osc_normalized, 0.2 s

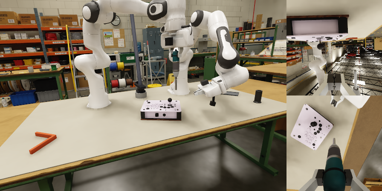R 562 23 1130, 0 1 -100, 98 17 0, 34. L 539 167 906, -35 -87 -36, 92 -39 6, 2. Camera 1278 -384 1172, -91 29 -29, 32 95 -5

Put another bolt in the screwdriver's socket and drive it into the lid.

[0.000, 0.000, 0.000, 0.000, 0.000, 0.000, 1.00, 0.101, -0.260, 0.041, -0.115, 0.096, 0.025, 1.00]
